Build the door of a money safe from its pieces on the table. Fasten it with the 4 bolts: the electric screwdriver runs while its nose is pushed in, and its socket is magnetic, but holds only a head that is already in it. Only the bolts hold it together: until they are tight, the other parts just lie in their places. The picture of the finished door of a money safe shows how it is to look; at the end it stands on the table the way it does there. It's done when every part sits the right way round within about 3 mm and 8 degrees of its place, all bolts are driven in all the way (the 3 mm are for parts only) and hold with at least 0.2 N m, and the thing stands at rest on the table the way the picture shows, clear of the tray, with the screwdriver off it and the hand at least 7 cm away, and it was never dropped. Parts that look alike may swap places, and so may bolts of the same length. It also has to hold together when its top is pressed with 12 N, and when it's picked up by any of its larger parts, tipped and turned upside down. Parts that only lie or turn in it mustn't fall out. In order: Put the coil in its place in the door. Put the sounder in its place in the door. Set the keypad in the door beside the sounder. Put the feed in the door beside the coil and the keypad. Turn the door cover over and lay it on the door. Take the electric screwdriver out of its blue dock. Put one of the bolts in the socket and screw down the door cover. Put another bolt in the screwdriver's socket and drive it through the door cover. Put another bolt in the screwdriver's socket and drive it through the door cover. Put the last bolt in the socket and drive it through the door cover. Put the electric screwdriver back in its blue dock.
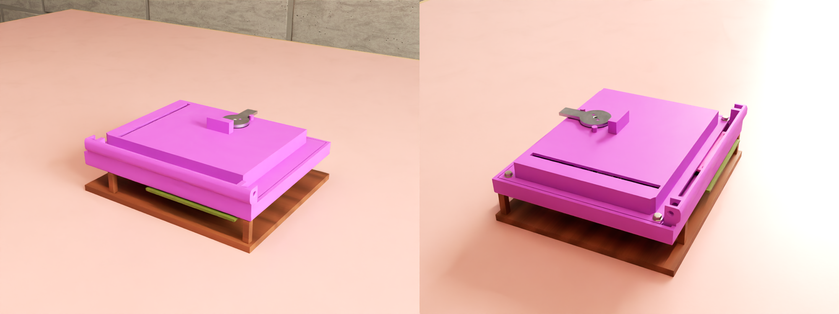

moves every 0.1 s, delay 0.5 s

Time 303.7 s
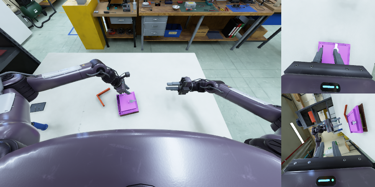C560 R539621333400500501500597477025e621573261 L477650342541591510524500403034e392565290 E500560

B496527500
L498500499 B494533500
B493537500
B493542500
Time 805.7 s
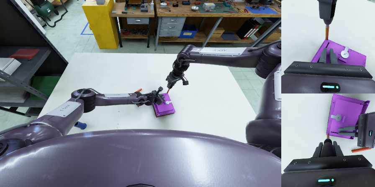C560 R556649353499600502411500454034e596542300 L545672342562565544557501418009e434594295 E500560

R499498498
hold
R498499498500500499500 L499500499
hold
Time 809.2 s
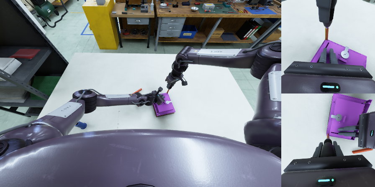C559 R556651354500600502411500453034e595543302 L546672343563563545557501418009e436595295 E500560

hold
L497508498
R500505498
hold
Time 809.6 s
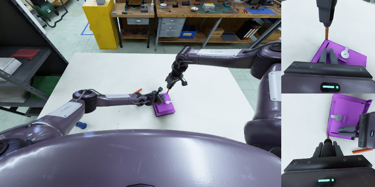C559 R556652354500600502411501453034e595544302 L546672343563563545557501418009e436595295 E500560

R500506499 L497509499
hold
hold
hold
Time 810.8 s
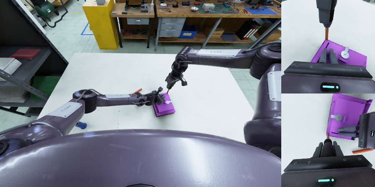C559 R556652354500600502411501453034e594544302 L546672344564563545557501418009e436595295 E500560

R500505499
hold
hold
hold
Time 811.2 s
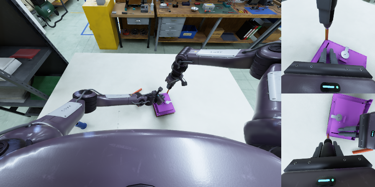C559 R556652354500600502412501453034e595544302 L546673344563563545557501418009e436595296 E500560

hold
Re518586477 Le503499503
hold
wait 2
R505506495499501503500
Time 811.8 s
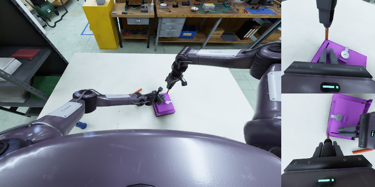C559 R556652354500600502411501453034e594544302 L546672344563563545557501418009e436595295 E500560

R501505495
R501504496e498498502
R501503496
R502502496e499495502
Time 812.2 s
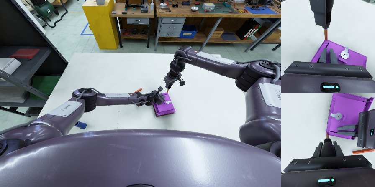C559 R556651354500600503411501453034e599564296 L546672343564563545557501418009e436594296 E500560

R502502495499500500500
R502500495
R502499495
R502498496
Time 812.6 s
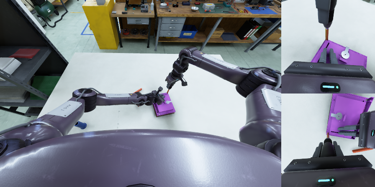C559 R556651354499600504411501454034e600563296 L546672344564563545557501418009e436594296 E500560

R501496496
R501493496e496492505
R501490496 L496508497
R500488499e498489504 L496506497
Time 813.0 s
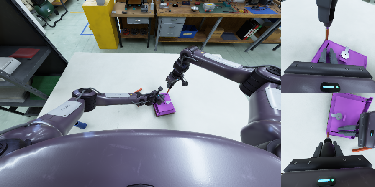C559 R556650354498600505411500454034e601561295 L546671343564563545557501418009e436594296 E500560

R499485499e499486503 L496502498
R499480500e500483503 L495496498498499502500
R499477499e500481502 L492487496e491493503
R499477498e499481502 L489478493500500501500
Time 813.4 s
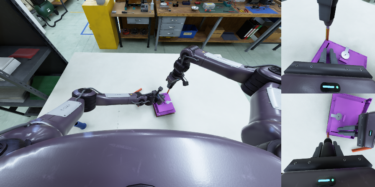C560 R556648353499600503411500454034e601559295 L546672343563563545557501418009e435594296 E500560

R498481498 L486474491
R498488497e498490502 L484476488
L488480491
R499497499 L492487494
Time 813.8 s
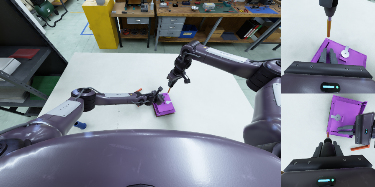C560 R556641353499600503411500454034e602551295 L545670342562565544558500418009e432592296 E500560

hold
L499499498
hold
hold
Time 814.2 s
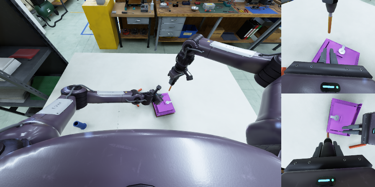C560 R556635353499600503411500454034e602547295 L539660338561565544558501418009e423588297 E500560

hold
hold
hold
hold
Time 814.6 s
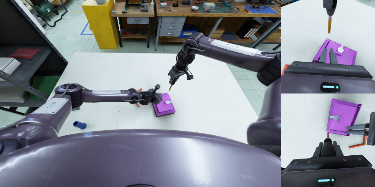C560 R556635352499600503411500454034e602547295 L538658337561565544558501418009e422587297 E500560

L499499499
R499498499
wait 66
L495500499499499500500
L489500498498499500500
L479502497496498500500
L469503496494496500500
L459504496492494501500
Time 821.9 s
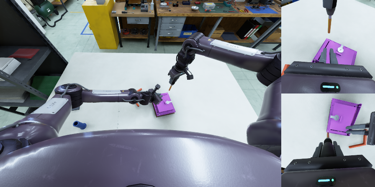C560 R556635353499600503411500454034e602547295 L538658337561565544558501418009e422587297 E500560

L452504496491493501500
L449504495490492501500
L449505495490492501500
L449505495490492501500
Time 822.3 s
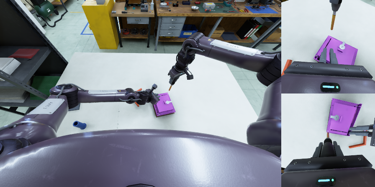C560 R556635353499600503411500454034e602547295 L529659336559568543561496421009e415586295 E500560

L449505495490492502500
L450504496491492502500
L452504497492492502500
L453504496492492502500
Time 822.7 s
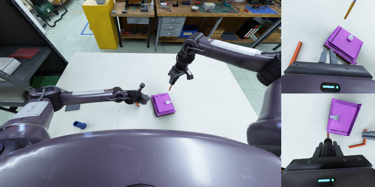C560 R556635353499600503411500454034e602547295 L508661335554575539570486430009e401583289 E500560

L452504495492492502500
L450504495492491502500e483484485
L449504495491491502500
L449504496491491502500
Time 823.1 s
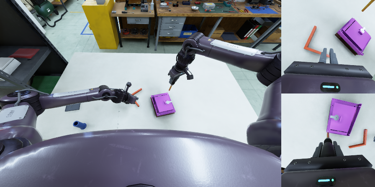C560 R556635353499600503411500454034e602547295 L488663333548581534577480440009e392578283 E500560

L449505496492491503500
L450504495493491503500
L450504495493490503500
L449504495492490503500
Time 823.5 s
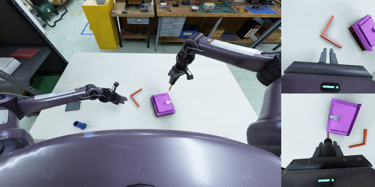C560 R556635353499600503411500454034e602547295 L467666332541586530585475454009e383573275 E500560

L450504495492490503500
L450504495493490504500
L450504495494490504500
L450504496494490504500
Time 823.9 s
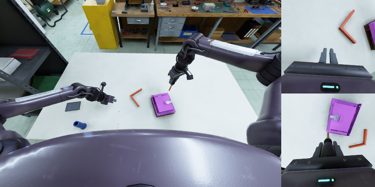C560 R556635353499600503411500454034e602547295 L442668330533591524592474472009e375566265 E500560

L450504496493490504500
L450503496494490504500
L450503495494490504500
L452503494494490504500
